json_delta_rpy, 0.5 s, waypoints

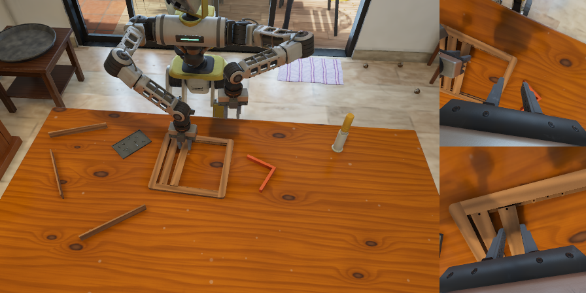R 421 0 23, 0 0 -100, 7 100 0, 31. L 386 197 193, 1 -1 -100, -12 99 -1, 36. Base. Camera 1367 229 1171, -64 -5 -77, -8 100 0

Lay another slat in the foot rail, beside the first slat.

{"right": {"position": {"x": -3.2, "y": -0.6, "z": -2.0}, "rotation": {"roll": 0.0, "pitch": 0.5, "yaw": 0.1}, "grip": 0.20}, "left": {"position": {"x": 0.3, "y": -0.3, "z": 0.0}}}
